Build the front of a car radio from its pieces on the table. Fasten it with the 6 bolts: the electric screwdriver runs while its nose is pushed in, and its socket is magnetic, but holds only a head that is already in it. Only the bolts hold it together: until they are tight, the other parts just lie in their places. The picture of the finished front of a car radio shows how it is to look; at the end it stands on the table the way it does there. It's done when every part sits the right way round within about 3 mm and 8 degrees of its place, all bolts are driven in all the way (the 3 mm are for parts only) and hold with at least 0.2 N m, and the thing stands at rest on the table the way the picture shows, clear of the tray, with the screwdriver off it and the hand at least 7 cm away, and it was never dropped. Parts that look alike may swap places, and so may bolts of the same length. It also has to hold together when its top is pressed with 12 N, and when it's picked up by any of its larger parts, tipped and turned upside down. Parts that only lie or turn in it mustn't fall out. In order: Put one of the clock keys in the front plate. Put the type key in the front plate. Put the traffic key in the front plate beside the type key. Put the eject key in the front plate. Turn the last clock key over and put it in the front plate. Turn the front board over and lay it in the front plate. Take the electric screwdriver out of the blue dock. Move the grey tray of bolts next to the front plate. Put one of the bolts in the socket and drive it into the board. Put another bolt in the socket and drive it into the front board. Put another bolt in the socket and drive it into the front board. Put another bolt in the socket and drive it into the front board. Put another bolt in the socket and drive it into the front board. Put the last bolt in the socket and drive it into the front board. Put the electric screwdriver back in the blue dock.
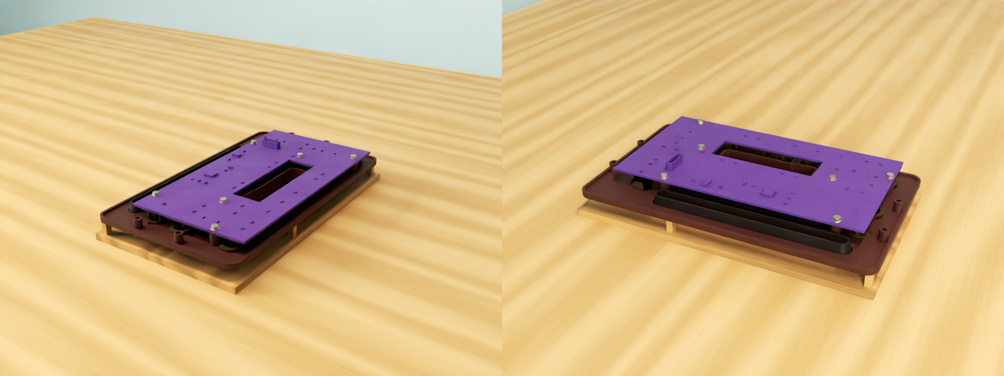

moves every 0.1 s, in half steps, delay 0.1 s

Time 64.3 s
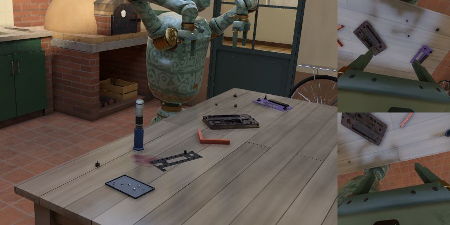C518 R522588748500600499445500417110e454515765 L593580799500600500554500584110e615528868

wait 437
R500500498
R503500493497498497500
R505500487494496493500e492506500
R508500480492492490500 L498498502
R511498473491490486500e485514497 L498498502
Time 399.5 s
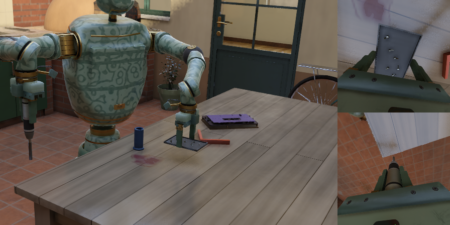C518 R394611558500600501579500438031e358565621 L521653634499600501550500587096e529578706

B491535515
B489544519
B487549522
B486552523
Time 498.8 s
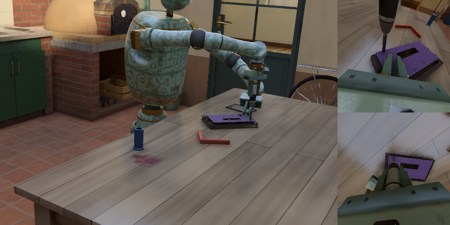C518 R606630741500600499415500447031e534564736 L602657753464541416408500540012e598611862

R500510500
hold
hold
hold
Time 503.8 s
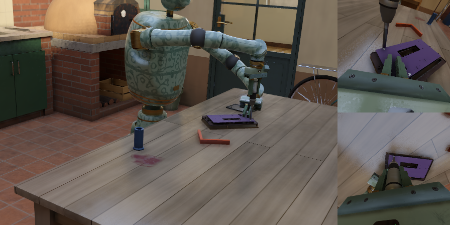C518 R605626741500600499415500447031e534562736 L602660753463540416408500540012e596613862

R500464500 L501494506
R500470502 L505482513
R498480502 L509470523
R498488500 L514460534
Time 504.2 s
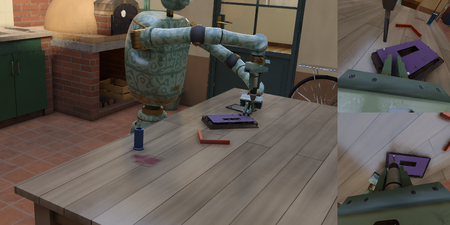C518 R606620742500600499415500447031e534559737 L603656755464541416408500540012e598610865

R498496500 L515458542499502496500
L516462548501506487500
L515472550505512474512
L510486547505522458500
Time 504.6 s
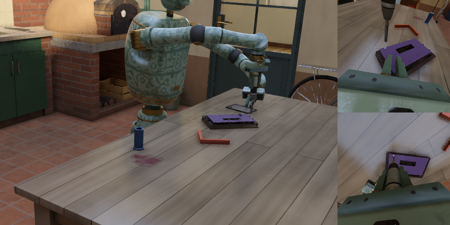C518 R606620742500600499415500447031e534559737 L607649766465546418410509544014e603603876

L505500544507528447500
L505506542509532445500
L505506540511536446500
L505506542513540446500
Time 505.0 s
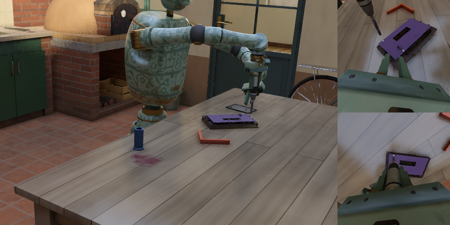C518 R606620741500600499415500447031e534559737 L608649775469564430433538564024e606593880

L507504543513542448500
L507504543514544452500
L507506543515548456500e507452494
L507504543517548457500
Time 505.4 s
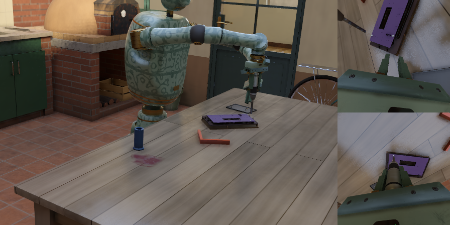C518 R606620741500600499415500447031e534559737 L609651785476581447476548584024e608583881

L506504546518550459500
L506506546521552463500
L508506545521554465500
L508504545522556469500
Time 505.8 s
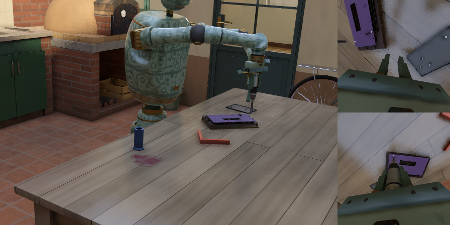C518 R606620741500600499415500447031e534559737 L611652795485593467524535590024e609575879

L506502546525556472500
L506500546525558474500
L505502542524556478500
L506508538523548485500
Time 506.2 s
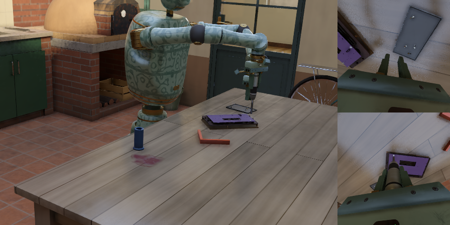C518 R606620741500600499415500447031e534559737 L613653805495599489566511575024e609568876

L502516530520538489500
L499530516513522493500
L499536504505510497500
L498530500
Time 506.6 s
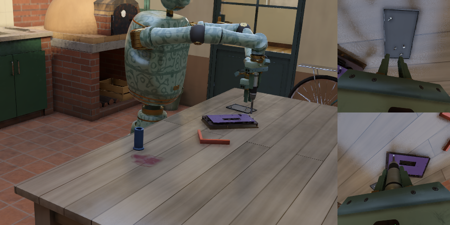C518 R606620741500600499415500447031e534559737 L614659809499600500579500561024e609568871

L496518501
L498506500
hold
hold
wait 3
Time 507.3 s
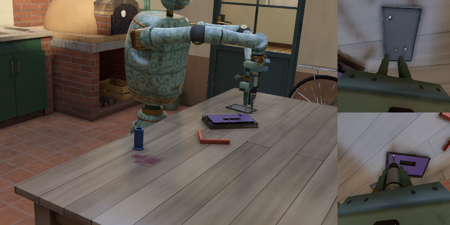C518 R606620741500600499415500447031e534559737 L613662809499600500579501561024e609570871

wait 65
L498500502500500500486
L498504500
L498510500
L500520500500502500500
L500530502500504498500
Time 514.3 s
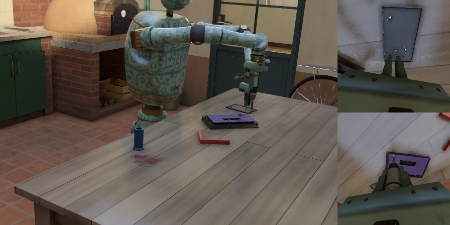C518 R606620741500600499415500447031e534559737 L613664809499600500579501561010e609571870

L500528502
L498520500
L498512500500500500500
L498508500
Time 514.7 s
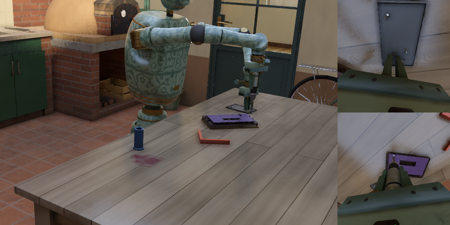C518 R606620741500600499415500447031e534559737 L614669809500600500580500559010e609574869

hold
L500500502
hold
hold
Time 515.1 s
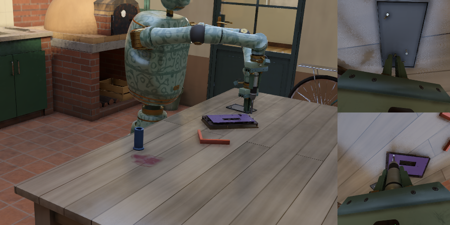C518 R606620741500600499415500447031e534559737 L614670809500600500580500559010e609575869

hold
hold
L498498500
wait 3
L498500500500500500490
hold
hold
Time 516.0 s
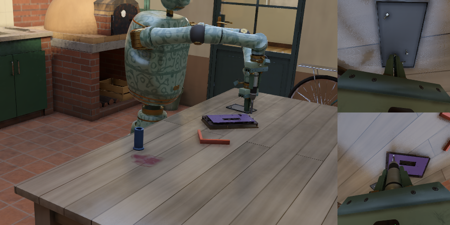C518 R606620741500600499415500447031e534559737 L614670809500600500580500559001e609575869

L500498500
hold
hold
hold
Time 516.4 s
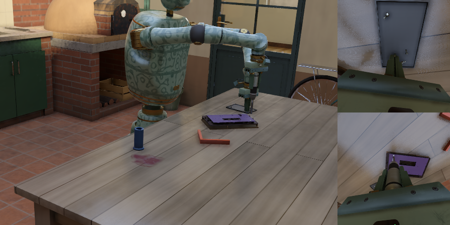C518 R606620741500600499415500447031e534559737 L614670809500600500580500559001e609575869

hold
hold
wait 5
R498490502 L498496500
R495482507500502500500 L498492500
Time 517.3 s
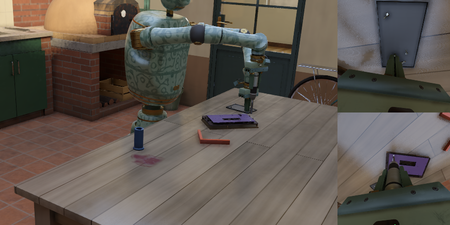C518 R606620742500600499415500447031e534558737 L614670809500600500580500559002e609575869

R489476517500510500500 L498480500
R482474529500518500500 L498466500
R473470547500526500500 L496458499497494503500
R467470564500534500500 L493454495493486506500
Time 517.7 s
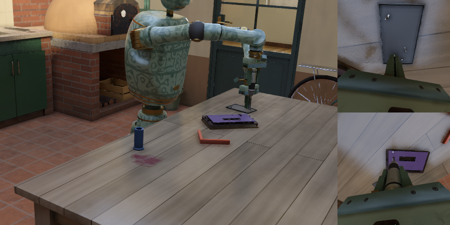C518 R602615748500600499409500459031e531553735 L613664809499600499579501561002e609571871

R459474576500542500500 L488458492488476509500
R455480585500548500500 L483464489482466512500
R454484588500550500500 L479476486477458517500
R453484586502548500500 L474486485474452522500
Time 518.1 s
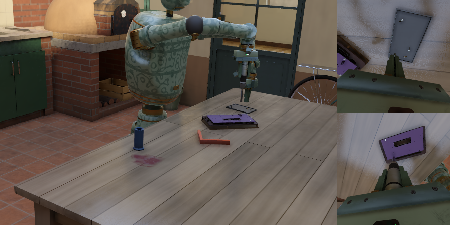C518 R593611766501600498400501493031e528547734 L610656806492599485561517577002e609571880

R455486577502544502500 L472490484473448526500
R461488568500538502500 L472492484474448530500
R471490553500528500500 L474492483477450534500
R481492537500520500500 L474490485477452536500
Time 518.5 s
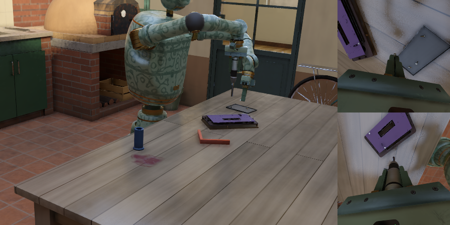C518 R584609781500600498402501521031e528545735 L604654802482590461521542588002e607578890

R491494523502512500500 L474490483478452540500e488528539
R494496511 L474490485480454541500
L474490485481458545500
L474488483482460547500
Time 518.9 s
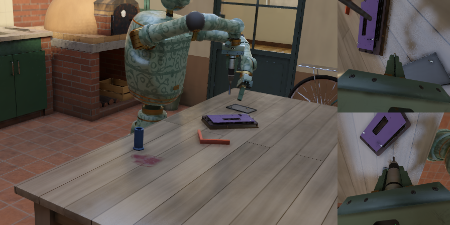C518 R583608784500600499404501526031e529544736 L599652799472575440475554580002e604584898

L474488485484462549500
L475488487484464550500
L472486486485468554500
L472486486486470556500
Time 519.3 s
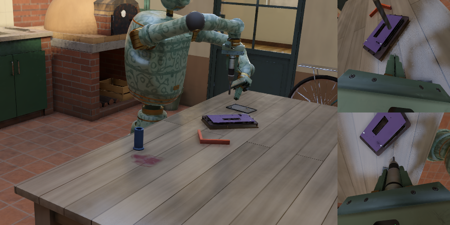C518 R583608784500600499404500526031e529544736 L594650796467558426439547564002e601591902

L474486485488474556500
L476488485488476556500
L476492483489482554500
L477496478489486545500
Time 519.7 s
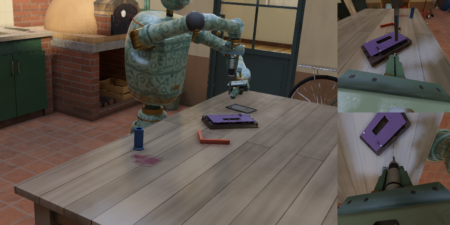C518 R583608784500600499404500526031e529544736 L589647792462535414413519546002e597601905

L478500476493490534500
L478502476495494524500
L483504477497496513500
L488504480
